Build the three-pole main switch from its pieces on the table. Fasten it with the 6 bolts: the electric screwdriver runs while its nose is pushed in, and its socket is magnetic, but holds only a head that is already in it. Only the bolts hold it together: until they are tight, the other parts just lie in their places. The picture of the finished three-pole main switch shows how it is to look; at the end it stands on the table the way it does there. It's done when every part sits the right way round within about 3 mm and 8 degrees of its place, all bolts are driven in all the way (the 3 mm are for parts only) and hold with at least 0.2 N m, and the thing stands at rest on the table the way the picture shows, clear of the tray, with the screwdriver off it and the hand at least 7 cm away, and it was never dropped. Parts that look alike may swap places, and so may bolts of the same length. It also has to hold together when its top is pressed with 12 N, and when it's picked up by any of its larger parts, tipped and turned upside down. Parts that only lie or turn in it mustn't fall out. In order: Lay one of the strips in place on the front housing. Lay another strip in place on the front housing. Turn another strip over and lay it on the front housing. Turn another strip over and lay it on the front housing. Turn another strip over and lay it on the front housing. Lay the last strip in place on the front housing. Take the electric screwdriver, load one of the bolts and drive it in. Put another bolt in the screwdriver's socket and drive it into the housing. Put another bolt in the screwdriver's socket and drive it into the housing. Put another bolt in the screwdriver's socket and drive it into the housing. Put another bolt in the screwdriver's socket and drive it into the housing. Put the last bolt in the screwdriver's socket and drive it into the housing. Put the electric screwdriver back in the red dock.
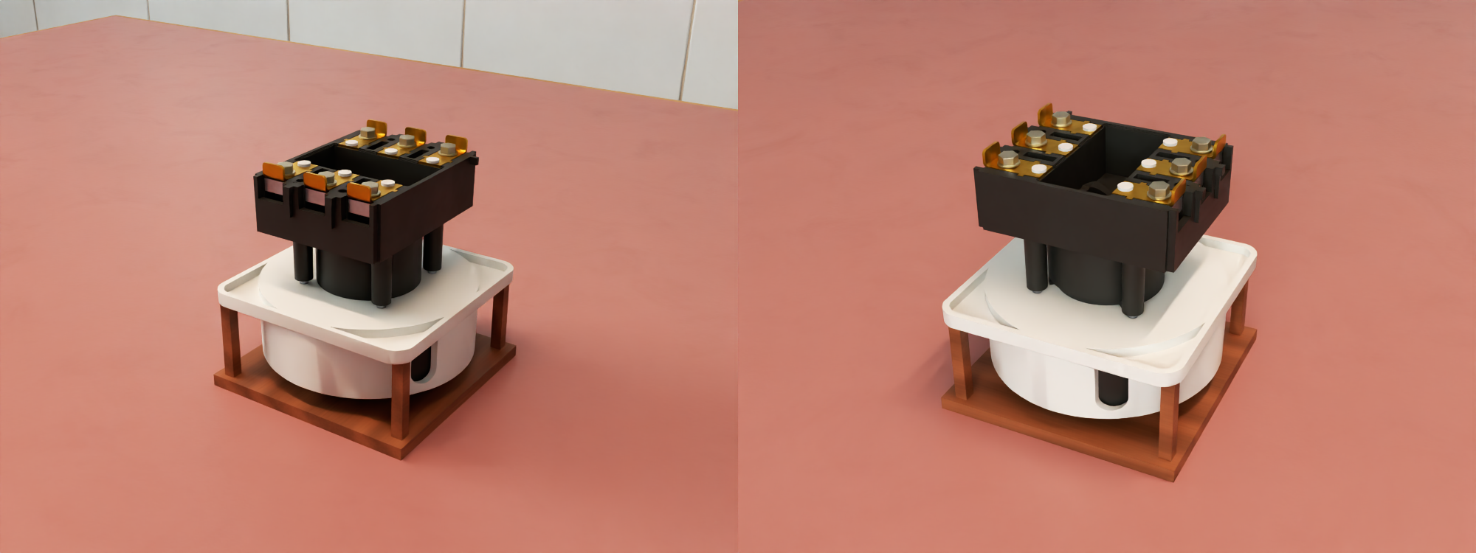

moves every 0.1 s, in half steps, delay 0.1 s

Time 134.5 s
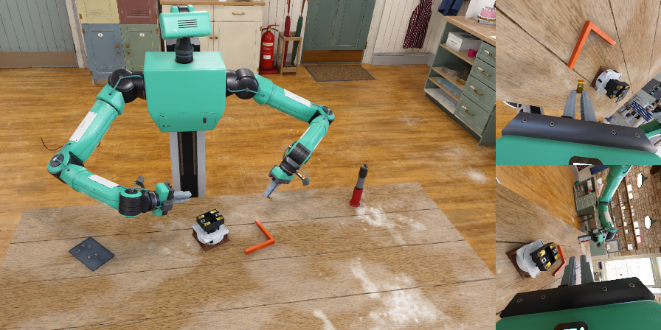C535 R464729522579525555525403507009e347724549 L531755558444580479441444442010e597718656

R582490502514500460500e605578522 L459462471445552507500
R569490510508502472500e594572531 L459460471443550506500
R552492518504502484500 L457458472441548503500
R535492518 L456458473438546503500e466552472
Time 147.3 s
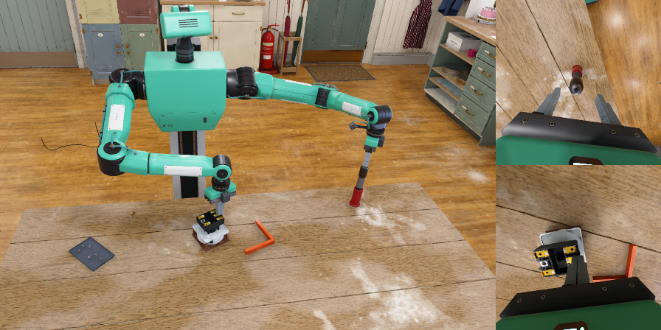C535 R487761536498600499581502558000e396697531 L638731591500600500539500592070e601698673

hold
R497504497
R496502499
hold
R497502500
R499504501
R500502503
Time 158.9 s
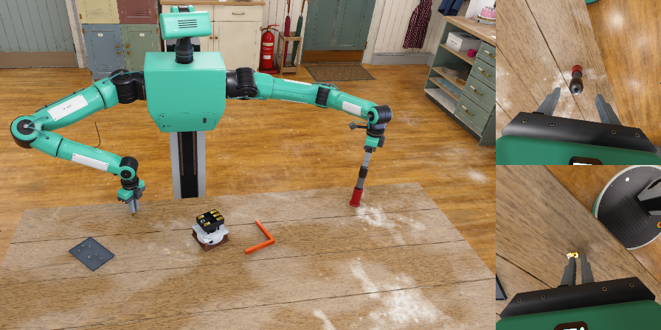C535 R397785561500600500547500588010e312693561 L638731591500600500539500592070e601698674

R497514503e506502494
R497510503
hold
hold
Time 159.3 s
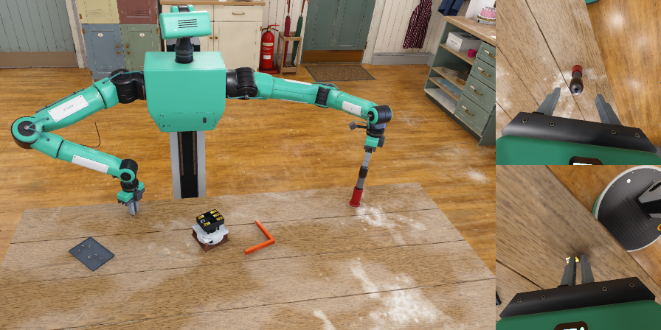C535 R397788561500600500546500589010e312694561 L638731591500600500539500592070e601697674

hold
hold
R500498500500500500490
hold
hold
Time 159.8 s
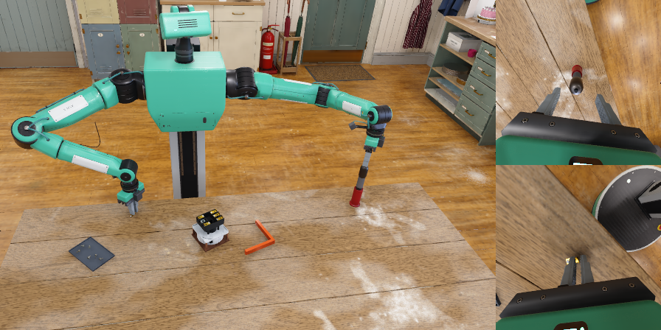C535 R397788562500600500546500589001e312694561 L638731591500600500539500592070e601697674

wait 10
R497498503
R499486501
R501472499500504500500
R510454493500518500500
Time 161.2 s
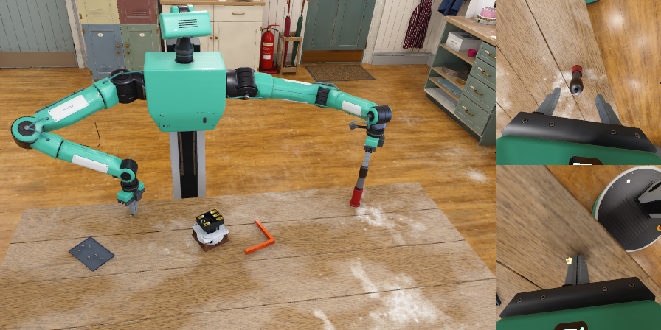C535 R397787562500600500546500589000e312694561 L638731591500600500539500592070e601697674

R520446489500534500500
R534452483499550499500
R545464480501564499500
R551474477501570499500e542508463
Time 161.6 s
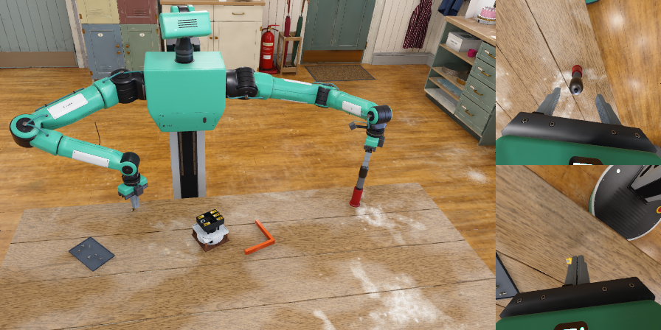C535 R401777559500600500565500576000e313691559 L638731591500600500539500592070e601697674

R554478474500572500500
R552478473500572500500
R549478476500574500500
R548480477500574500500
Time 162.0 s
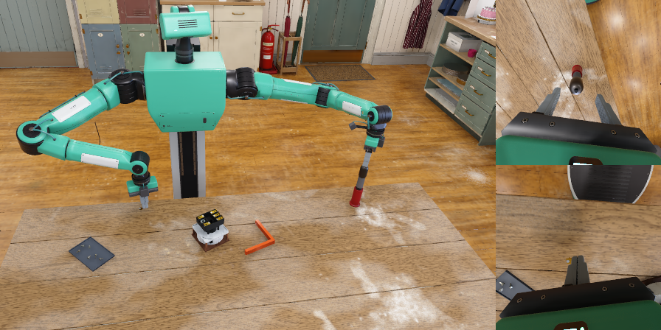C535 R412772553500600500594500533000e322694551 L638731591500600500539500592070e601697674

R551480477501572499500
R551480474500572497500
R551482474500574500500e547508473
R549482476500574500500
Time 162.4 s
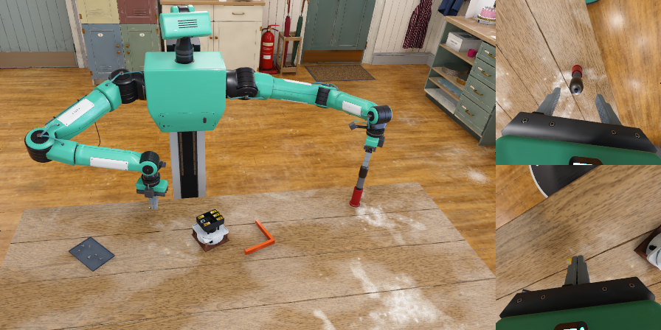C535 R423768548501600501598500480000e331697546 L638731591500600500539500592070e601698674

R549480476500572500500
R549480476500572500500
R551480474500572500500
R551480474500574500500
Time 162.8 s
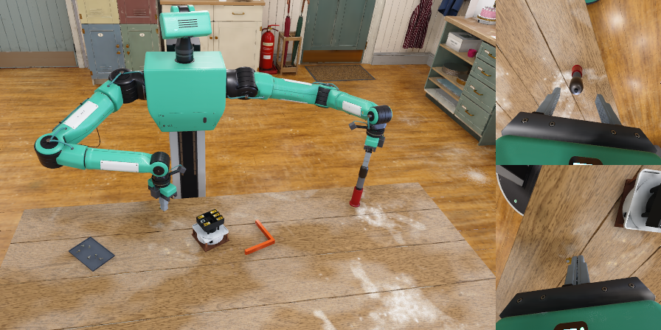C535 R434764542500600501574500433000e342699541 L638731591500600500539500592070e601697674

R549478476501574499500
R548478477501572499500
R547480479500572500500
R548480477500574500500
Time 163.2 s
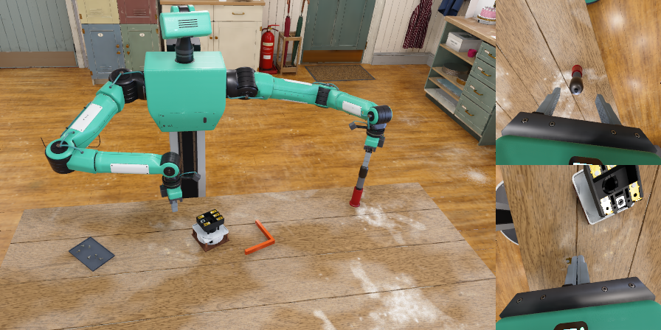C535 R445760537501600502529502404000e352702537 L638731591500600500539500592070e601697674

R548480477500574500500e551502486
R549480476500572500500
R549480476500570500500
R547488479501566501500
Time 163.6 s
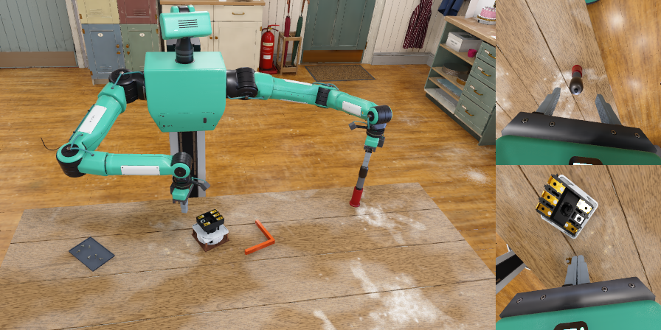C535 R456756532501600502476502403000e362703534 L638731591500600500539500592070e601698674

R539496480501558501500
R534500483501548499500
R527504487499540499500
R523508491500536500500
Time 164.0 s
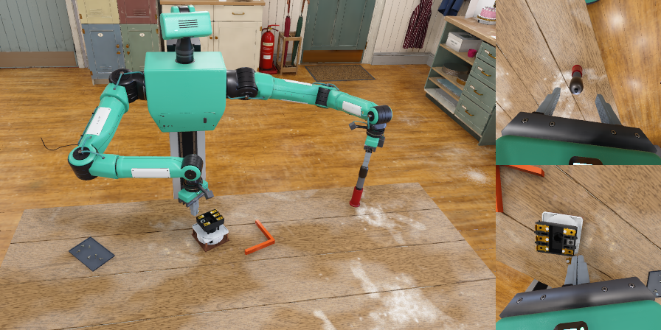C535 R465755527501600503438503422000e371704533 L638731591500600500539500592070e601698674

R521510493500532500500
R516510493500526500500
R511508494500518500500
hold
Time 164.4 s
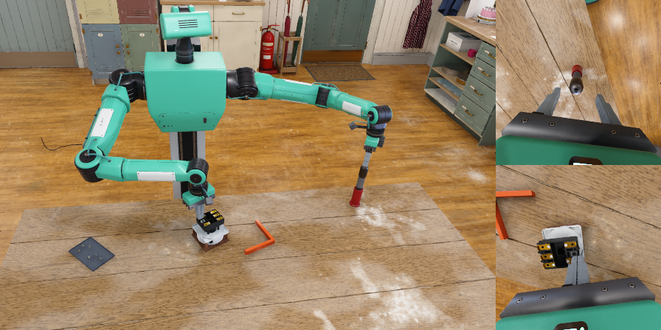C535 R470757525502600503421503439000e376707533 L638731591500600500539500592070e601698674

R500500500499502499500
hold
hold
hold
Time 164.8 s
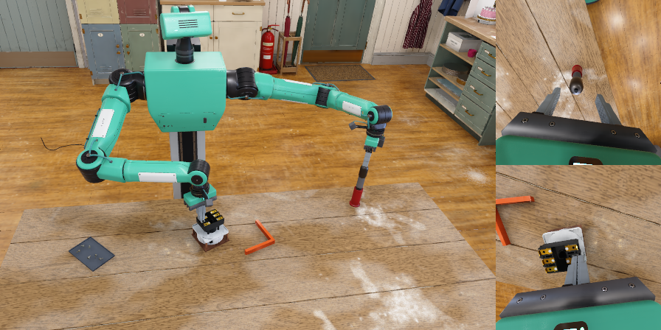C535 R471758524502600502419503442000e377707534 L638731591500600500539500592070e601698674

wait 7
R496504501500502500500
R496512501
R496516501
R497514503
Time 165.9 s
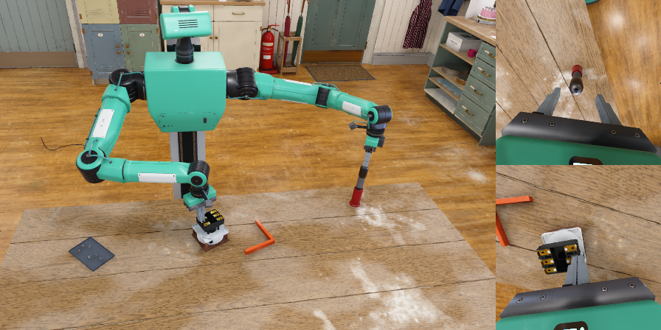C535 R471759524502600502418503443000e377708534 L638731591500600500539500592070e601698674

R497508503
R496504504
R497504503
R499502501
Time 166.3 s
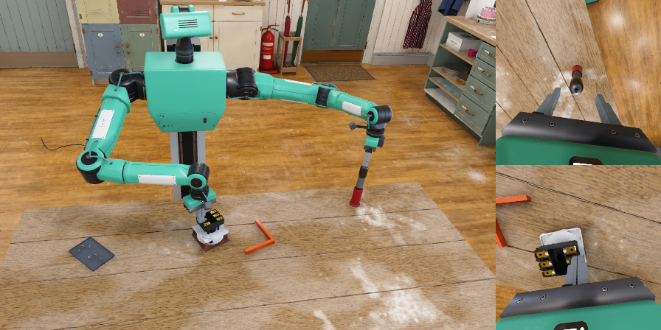C535 R471761524502600502418503443000e377709534 L638731591500600500539500592070e601698674

R500502500
R501502499
R500502500
R497502503
R497502506
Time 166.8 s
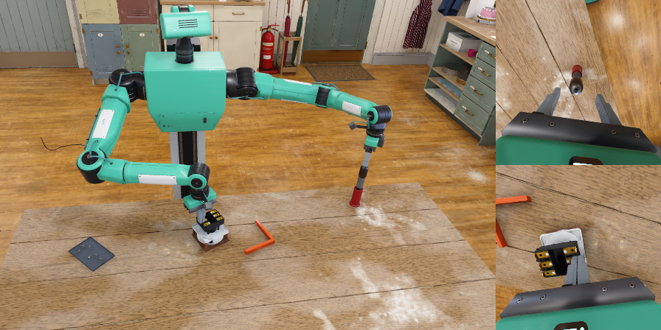C535 R471761524502600502418503443000e377709534 L638731591500600500539500592070e601698674

R496502507
hold
R499502504
hold
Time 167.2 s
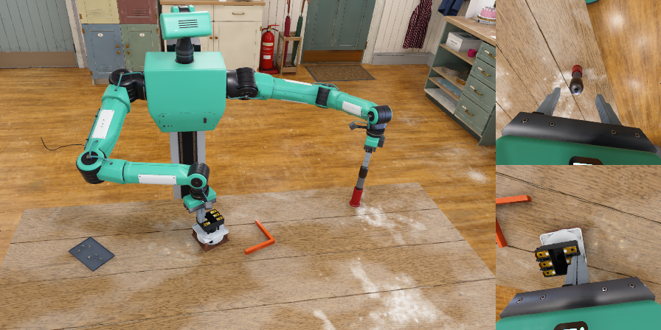C535 R471761524502600502418503443000e377709534 L638731591500600500539500592070e601698674

R497502503
R496502501
R494502500
hold
R493502499
R496502499
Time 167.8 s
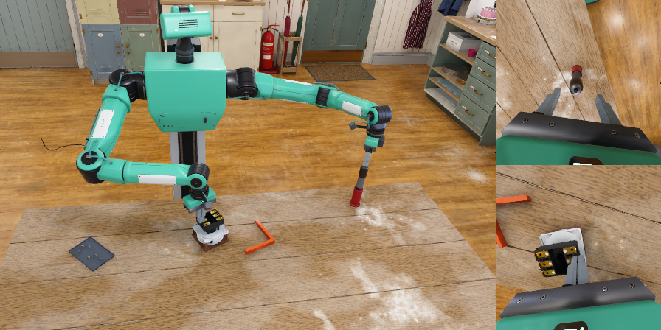C535 R471761524502600502418503443000e377709534 L638731591500600500539500592070e601698674

R499504499
R500502500
R500502500
R501502501
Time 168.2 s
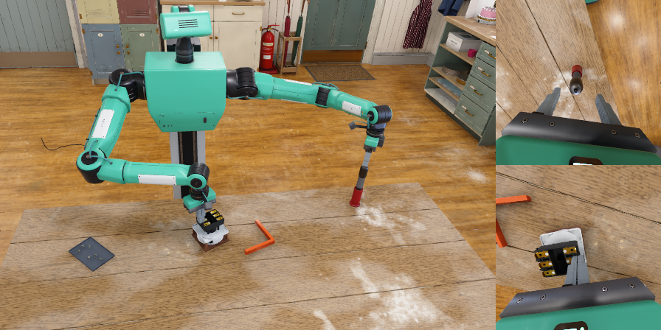C535 R471761524502600503418503443000e377709534 L638731591500600500539500592070e601698674

R500502503
R501502504
R500502506
hold
hold
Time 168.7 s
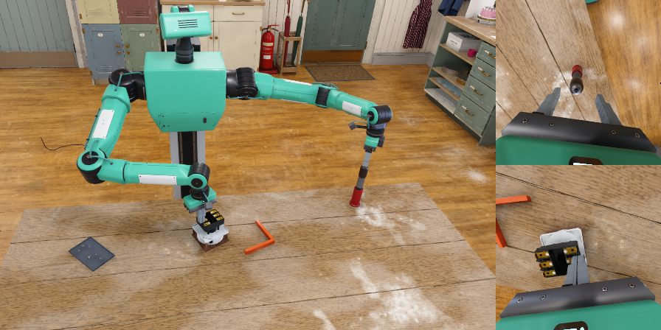C535 R471761524502600502418503443000e377709534 L638731591500600500539500592070e601698674

hold
hold
Re503494497
hold
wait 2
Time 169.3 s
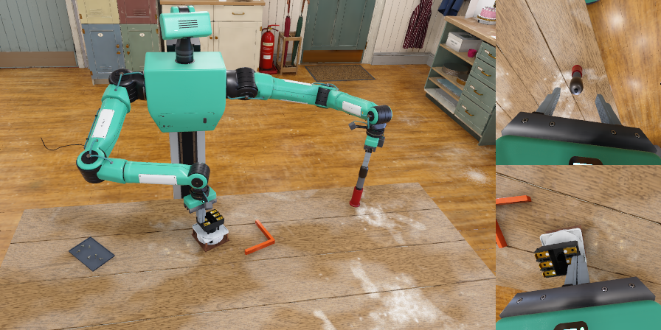C535 R471761524502600502418503443000e377707534 L638731591500600500539500592070e601698674

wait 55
R497500503
R496500501500500500514
R496500501500500500508
hold
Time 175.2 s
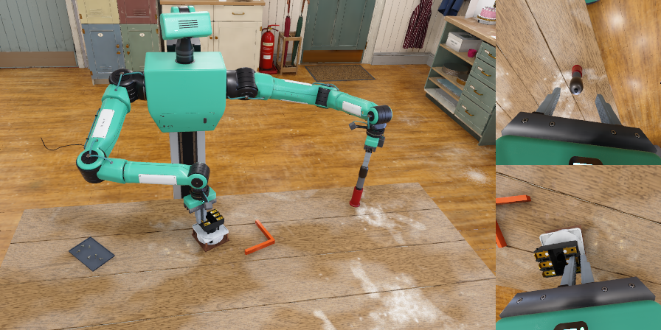C535 R471762524502600502418503443014e377707534 L638731591500600500539500592070e601698674

hold
hold
hold
hold
R499498501
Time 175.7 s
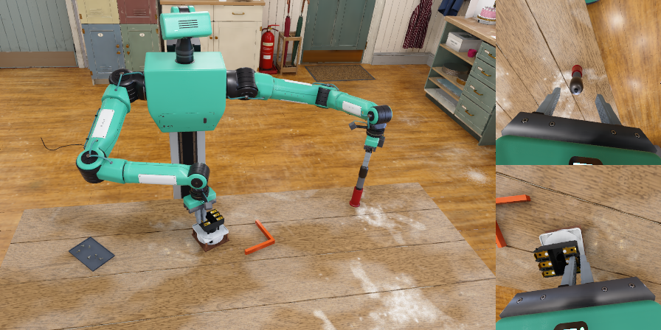C535 R471762524502600502418503443006e377708534 L638731591500600500539500592070e601698674

R499496501
R496484501
R487472499500502500504
R460470497500506500500
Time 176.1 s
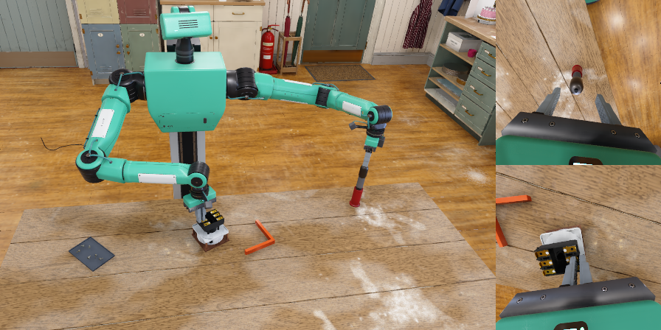C535 R470760524502600502418503443006e377707534 L638731591500600500539500592070e601698674

R434478496500508500500
R411496496500510500500
R398512495500512500500
R392522492500512500500
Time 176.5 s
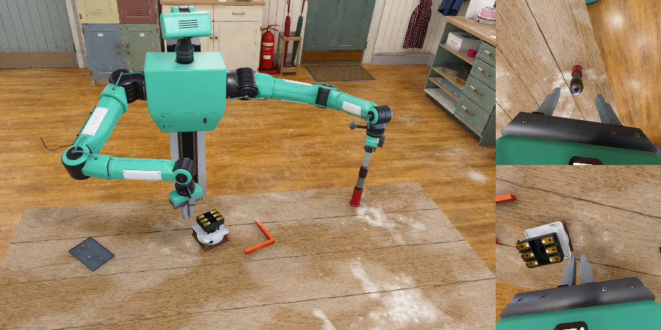C535 R456757523502600502415503448010e365705535 L638731591500600500539500592070e601698674

R391526491499512501500
R392528492500514503500
R395526492500514500500
R392526492500512500500
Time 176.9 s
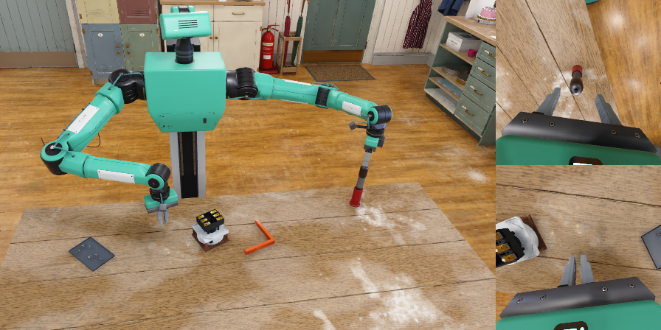C535 R433763521501600501410502457010e344706541 L638731591500600500539500592070e601698674

R390528495500512500500
R391528496500514503500
R392528492500514503500
R392528492499512501500
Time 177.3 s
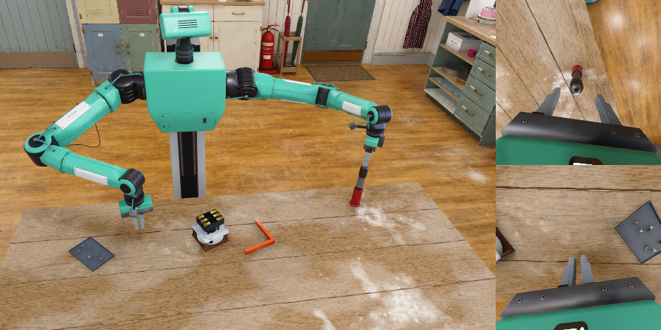C535 R411769520501600501406501466010e326706552 L638731591500600500539500592070e601698674

R391530494500512500500
R390530495500512500500e438480557
R390528495499514501500
R397528496499512501500
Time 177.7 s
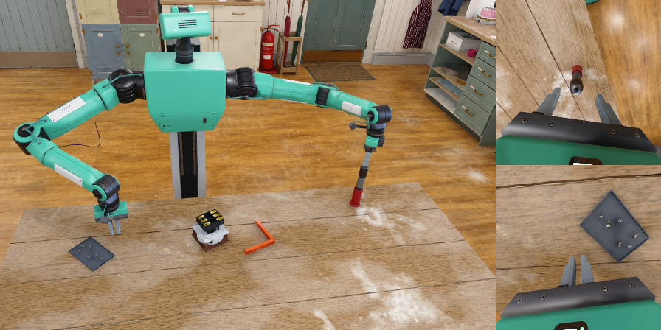C535 R388775518501600501403501474010e311703564 L638731591500600500539500592070e601698674

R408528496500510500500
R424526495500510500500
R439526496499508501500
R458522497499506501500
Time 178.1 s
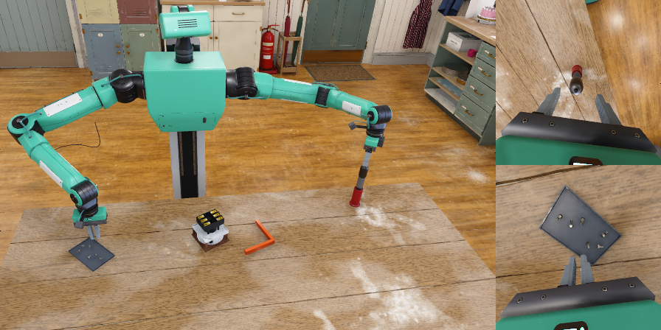C535 R370781517500600500402501482010e303699574 L638731591500600500539500592070e601697674

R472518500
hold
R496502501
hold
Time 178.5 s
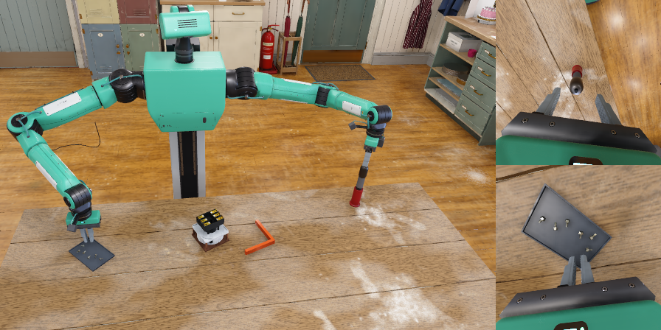C535 R365784516500600500401500484010e301699577 L638731591500600500539500592070e601697674

hold
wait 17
R501498499500504500500
R507496496500512500500
R514490489500524500500
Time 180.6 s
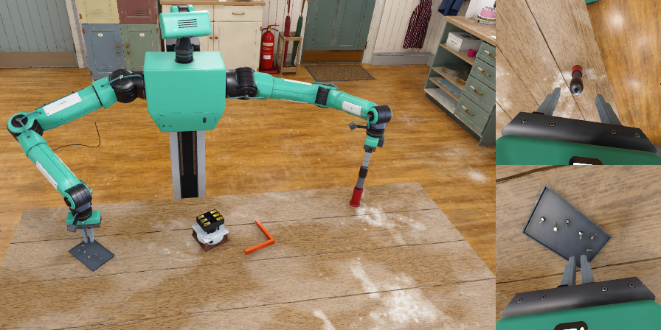C535 R365784516500600500401500486010e301699577 L638731591500600500539500592070e601697674

R523486480500538500500
R528480474499550499500
R532476470499558499500e524506467
R535476467500564500500
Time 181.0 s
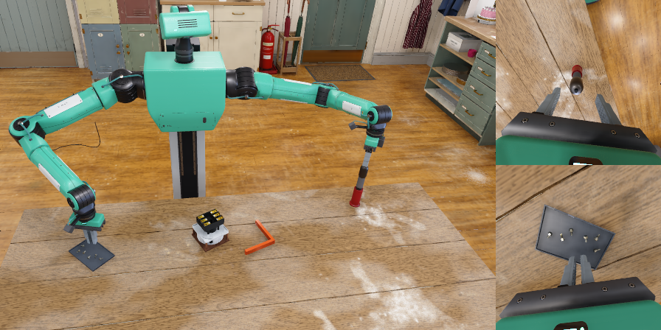C535 R371781512500600500401500516010e304701573 L638731591500600500539500592070e601697674

R539480466500564500500
R539490469500562500500
R534502474500554500500
R528514480500546500500
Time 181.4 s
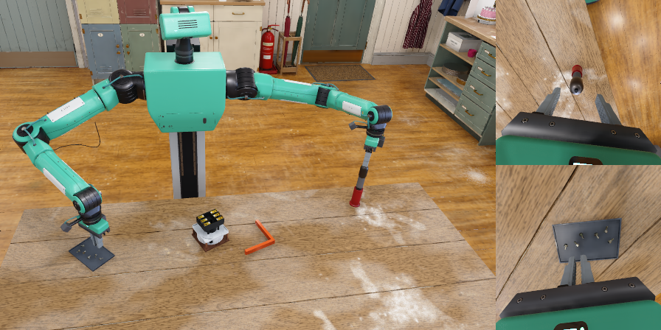C535 R379778504500600500418500558010e310703566 L638731591500600500539500592070e601698674

R521524484500536500500
R514526489500526500500
R508520491499518499500
R504510496499510499500
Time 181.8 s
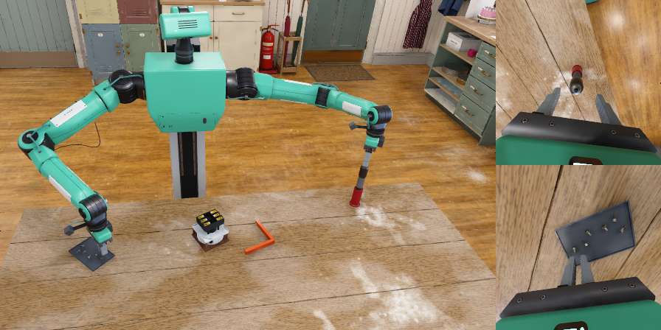C535 R383783501500600500435500576010e316708562 L638731591500600500539500592070e601698674

R500504500
hold
hold
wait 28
R494496503500496500500
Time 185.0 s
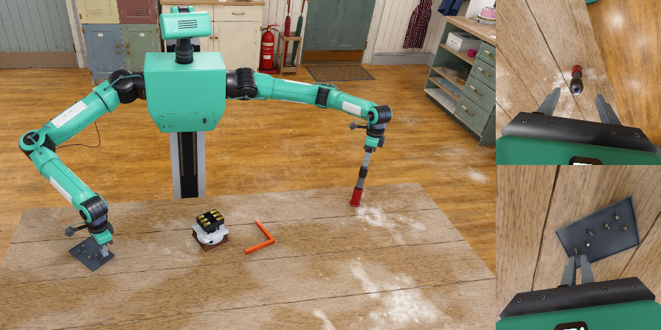C535 R384784500500600500437500578010e316709562 L638731591500600500539500592070e601698674

R489494506500488500500
R479488510500478500500
R469482514500466500500
R458478517500456500500
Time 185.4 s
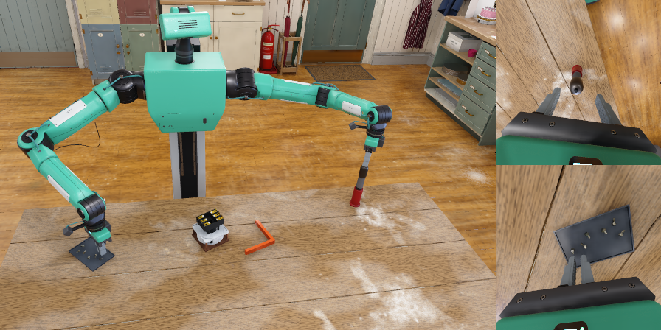C535 R381782502500600500428500570010e315708563 L638731591500600500539500592070e601698674

R449478520500448500500
R451486521500446500500e468470527
R453496521500448500500
R460510517500458500500
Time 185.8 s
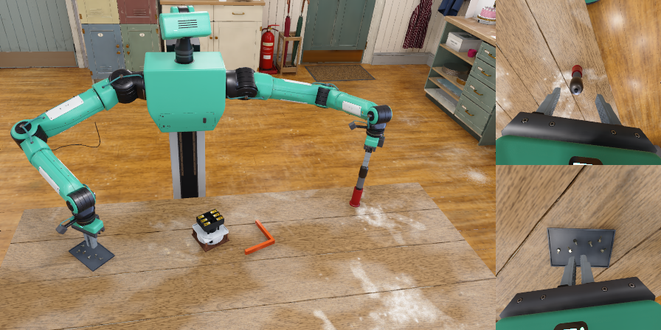C535 R371779506500600500408500539010e308702569 L638731591500600500539500592070e601698674

R469522514500468500500
R477524509500478500500
R486520506500486500500
R492512503500492500500
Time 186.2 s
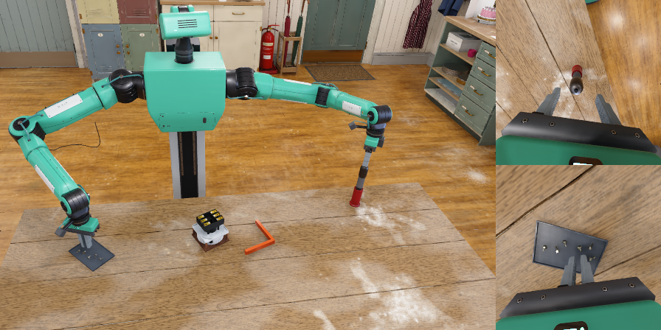C535 R366783508500600500402500518010e304701573 L638731591500600500539500592070e601698674

hold
hold
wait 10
R499500501 L499498501
R496506499 L499510499
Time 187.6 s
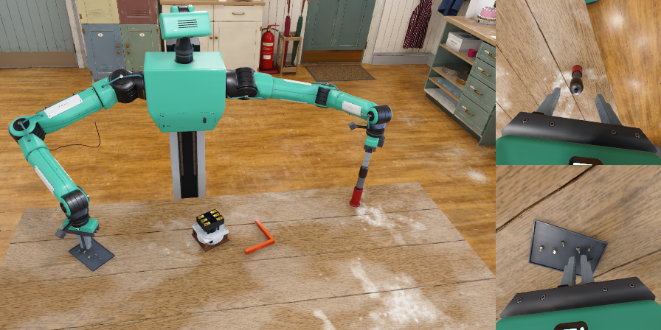C535 R365784508500600500401500516010e304701573 L638731591500600500539500592070e601698674

R494512494 L497524497
R494514494 L497538497
R497512497 L499548499
R500512500 L499552499
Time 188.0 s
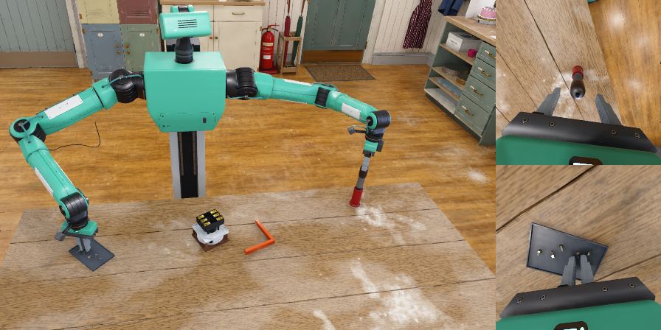C535 R364787507500600500401500516010e305702572 L638737590500600500539500592070e601698674

R500510500 L496548499
R499506501 L496546501
L497544503
L499536501
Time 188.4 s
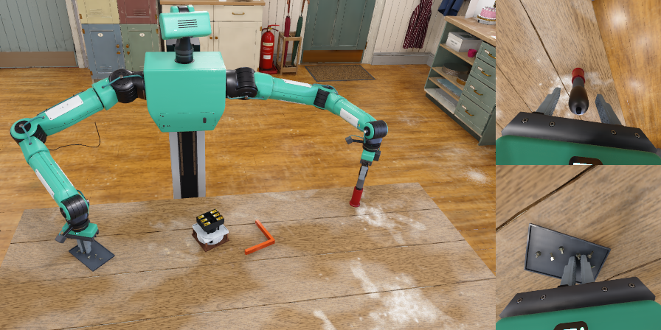C535 R364788507500600500401500515010e305703572 L637748590500600500539500592070e601700675

L499526501
L499512501
hold
hold
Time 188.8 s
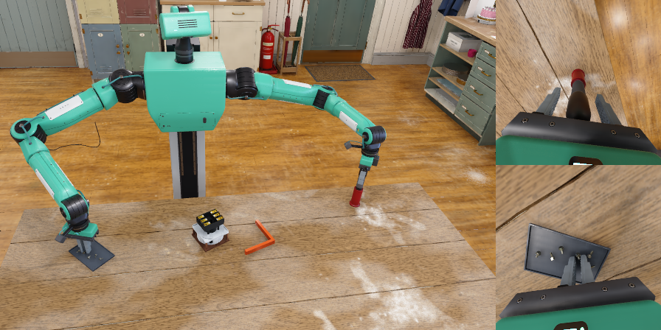C535 R364788507500600500401500516010e305703572 L637753590500600500539500592070e600700675

hold
L499498501501500499500
hold
R499500501500500500490 L499498501500500500460
L497496503500500500460
L497496503500500500460
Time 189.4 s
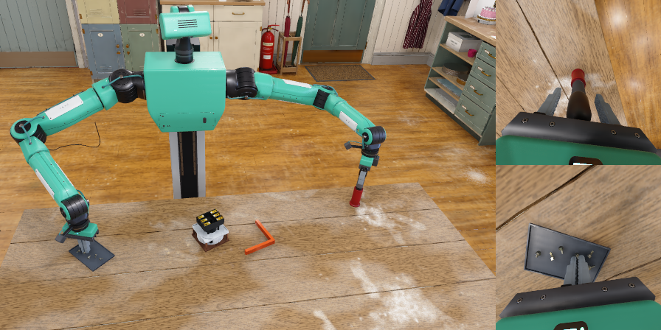C535 R364788507500600500401500516002e305703572 L638753590500600501539499592056e600700675

L499498501500500500460
L499498501500500500490
L499498501500500500490
L499498501500500500490
